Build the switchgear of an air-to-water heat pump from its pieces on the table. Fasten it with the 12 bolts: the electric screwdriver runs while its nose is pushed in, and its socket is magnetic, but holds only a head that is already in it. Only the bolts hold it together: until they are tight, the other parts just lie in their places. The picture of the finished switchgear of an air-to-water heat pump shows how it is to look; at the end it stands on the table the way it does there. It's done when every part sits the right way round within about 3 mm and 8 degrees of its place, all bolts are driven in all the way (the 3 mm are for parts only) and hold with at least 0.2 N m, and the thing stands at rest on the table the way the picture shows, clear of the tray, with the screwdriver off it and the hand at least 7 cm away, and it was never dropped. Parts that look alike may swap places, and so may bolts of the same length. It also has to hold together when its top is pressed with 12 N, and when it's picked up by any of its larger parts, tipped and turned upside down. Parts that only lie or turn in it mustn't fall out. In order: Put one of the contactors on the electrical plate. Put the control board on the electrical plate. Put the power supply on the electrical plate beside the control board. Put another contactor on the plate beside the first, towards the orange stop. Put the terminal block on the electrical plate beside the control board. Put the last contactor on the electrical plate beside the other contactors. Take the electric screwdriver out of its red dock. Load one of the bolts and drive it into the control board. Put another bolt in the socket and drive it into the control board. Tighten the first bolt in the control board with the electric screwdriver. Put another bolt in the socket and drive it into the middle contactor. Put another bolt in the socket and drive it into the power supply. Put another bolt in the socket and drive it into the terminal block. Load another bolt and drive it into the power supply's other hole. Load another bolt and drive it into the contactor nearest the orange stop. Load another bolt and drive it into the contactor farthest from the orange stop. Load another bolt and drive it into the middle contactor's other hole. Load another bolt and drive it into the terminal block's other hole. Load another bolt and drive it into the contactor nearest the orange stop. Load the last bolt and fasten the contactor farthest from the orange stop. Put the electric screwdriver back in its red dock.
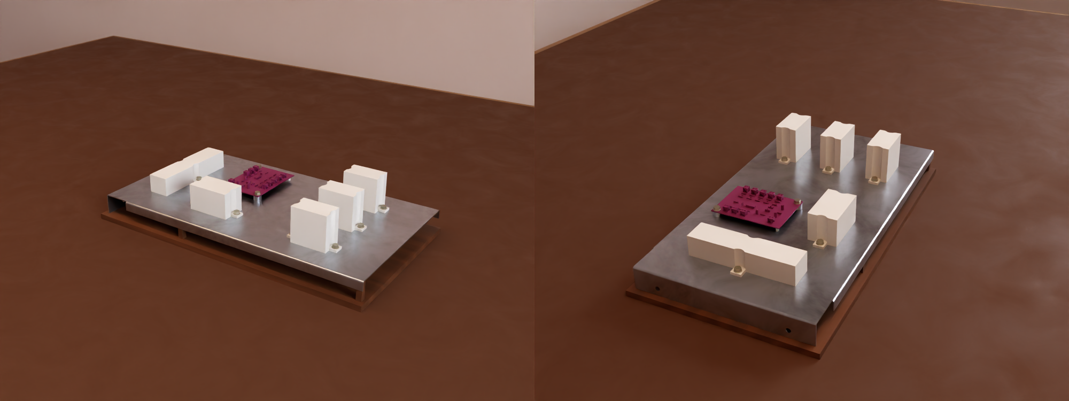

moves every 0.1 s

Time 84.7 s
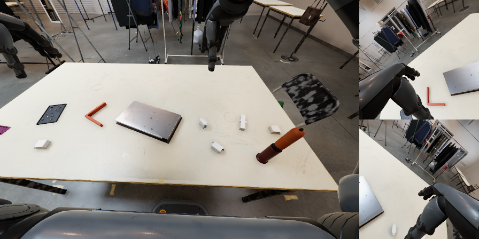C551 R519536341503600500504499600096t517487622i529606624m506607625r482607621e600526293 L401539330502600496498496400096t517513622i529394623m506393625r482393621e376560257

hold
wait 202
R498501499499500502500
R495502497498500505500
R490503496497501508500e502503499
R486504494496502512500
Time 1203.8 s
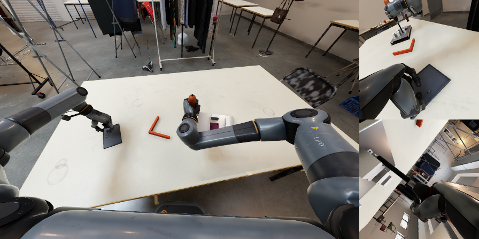C551 R526607362573500569431502573000t538558605i524537569m506536569r487533563e590569300 L392643345487595473403482483004t517468608i525439609m506456575r487460567e383565273

R501501498i499509487m503509489r502511491 L500504496500499500500
R501502497i499509486m503509489r502511491 L501508493499498500500e497498496
R502502497i499509486m503509489r502511491e501501501 L501512492500497500500
R502501497i499509487m503509489r502511491 L502513493500497500500
R501501498500500501500i499509487m503509489r502511491 L501511494
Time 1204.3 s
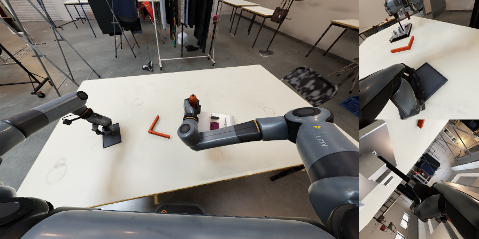C551 R526606361573500569431501573000t538558605i524537570m506536569r487533563e590568300 L392647342488595472404482480004t517468608i525439609m506456575r487460567e382564271

R500502499i499509486m503509489r502511491 L501508497
Ri499509486m503509489r502511491 L501507499
R500501500i499509486m503509489r502511491 L501506500
R500501501i499509487m503509489r502511491
R500501502i499509487m503509489r502511491
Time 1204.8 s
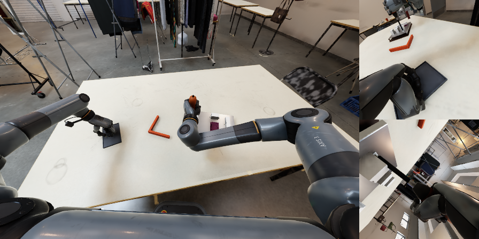C551 R526607361573500569431501573000t538558605i524537570m506536569r487533563e590568300 L393649342488595472404482479004t517468608i525440608m506456575r487460567e382566271

R500500503i499509486m503509488r502511491
R500500503i499509486m503509488r502511491 Lt500496500i500501502
Ri499509487m503509489r502511491 Lt500493500i500503501
R500499502i499509487m503509489r502511491 Li500504501
Ri499509487m503509489r502511491 Lt500496500i500504501
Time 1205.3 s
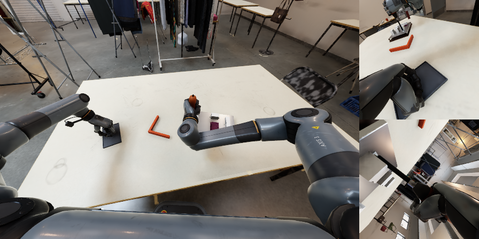C551 R526607362573500569431501573000t538558605i524537569m506536569r487533563e590568300 L393649342488595472404482479000t517462608i525444608m506456575r487460567e382566271

R501499501i499509487m503509489r502511491 Lt500497500i500504501
R501500499i499509487m503509489r502511491 Lt500497500i500504501
R500501498i499509487m503509489r502511491 Lt500501500i500500501
R500502498i499509487m503509489r502511491 L499501499t500499499i500502499m500500499r500499499
Ri499509487m503509489r502511491 L499498499t501497498i500503498m500500497r500500497
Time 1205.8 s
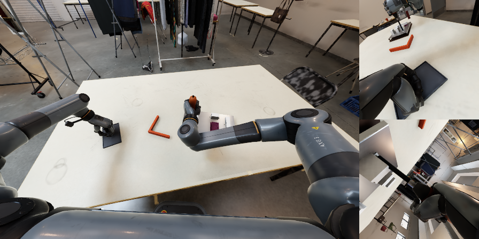C551 R526608361573500569431501573000t538558605i524537569m506536569r487533563e590569299 L393649342488595472404482479000t517461608i524448609m506456574r487460566e382566271

Ri499509487m503509489r502511491 L499493500
Ri499509487m503509489r502511491 L500488500m500500497r500500497
Ri499509487m503509489r502511491 L500484501m500500497r500500497
Ri499509487m503509489r502511491 L500483501t500497499i500503498m500500497r500500497
Ri499509487m503509489r502511491 L500486500m500500497r500500497
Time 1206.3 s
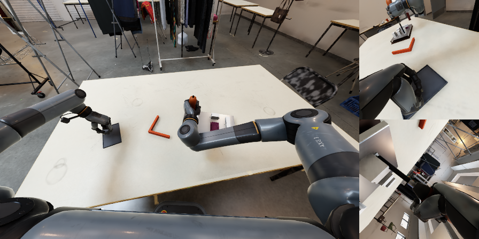C551 R526608361573500569431501573000t538558605i524537569m506536569r487533563e590569299 L392642342488595472404482479000t517460607i524448609m506456569r487460561e381563270

R500499500i499509487m503509489r502511491 L500489499m500500497r500499498
Ri499509487m503509489r502511491 Lm500500497r500499498
Ri499509487m503509489r502511491
Ri499509487m503509489r502511491 L500499500m500499498r500499499
Ri499509487m503509489r502511491
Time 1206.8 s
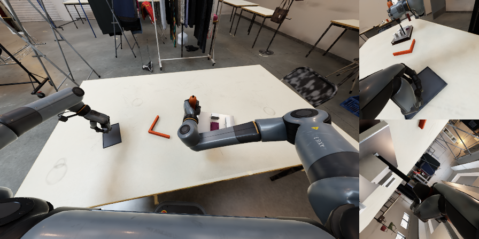C551 R526608361573500569431501573000t538558605i524537569m506536569r487533563e590569299 L392640342488595472404482480000t517459607i524448609m506455565r487458558e381561269

Ri499509487m503509489r502511491
Ri499509487m503509489r502511491
Ri499509487m503509489r502511491
Ri499509487m503509489r502511491
Ri499509487m503509489r502511491
Ri499509487m503509489r502511491
Ri499509487m503509489r502511491 Li500504498
Ri499509487m503509489r502511491
Ri499509487m503509489r502511491
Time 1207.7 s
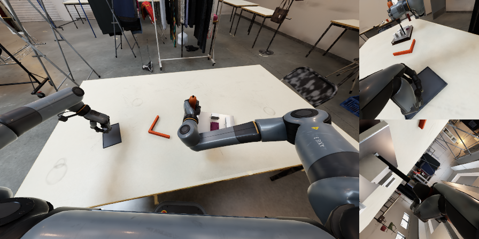C551 R526608361573500569431501573000t538558605i524537570m506536569r487533563e590569299 L392640342488595472404482479000t517459607i524448609m506455565r487458558e381561269

Ri499509487m503509489r502511491 Lt501498499
Ri499509487m503509489r502511491
Ri499509487m503509489r502511491
Ri499509487m503509489r502511491
Ri499509487m503509489r502511491
Ri499509487m503509489r502511491
Ri499509487m503509489r502511491
Ri499509487m503509489r502511491
Ri499509487m503509489r502511491
Ri499509487m503509489r502511491
Ri499509487m503509489r502511491
Ri499509487m503509489r502511491
Ri499509487m503509489r502511491
Ri499509487m503509489r502511491
Ri499509487m503509489r502511491
Ri499509487m503509489r502511491
Ri499509487m503509489r502511491 Lt502498499
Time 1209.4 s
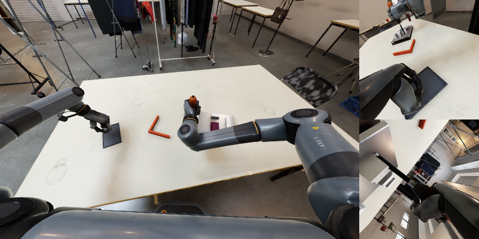C551 R526608361573500569431501573000t538558605i524537570m506536569r487533563e590569299 L392640342488595472404482479000t517460607i524448609m506455565r487458558e381561269

Ri499509487m503509489r502511491
Ri499509487m503509489r502511491
R501501500i499509487m503509489r502511490 L500496500
R501502501i499509487m503509489r502511490 L499490500
R501503501i499509487m503509489r502511491 L499481500i500504497
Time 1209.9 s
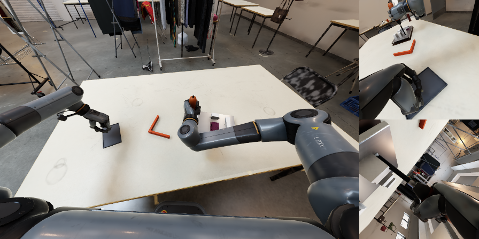C551 R526608362573500569431501573000t538558605i524537569m506536569r487533563e590569299 L392638342488595472404482479000t517460607i524448609m506455565r487458558e380560269

R501504501i499509487m503509489r502511491 L502476501500499500500e497485497
R501505501i499509487m503509489r502511491 L513479505501496497500
Ri499509487m503509489r502511491 L525486509502492495500
Ri499509487m503509489r502511490 L536498512502488493500
R500504500i499509487m503509489r502511490 L542508515502486491500
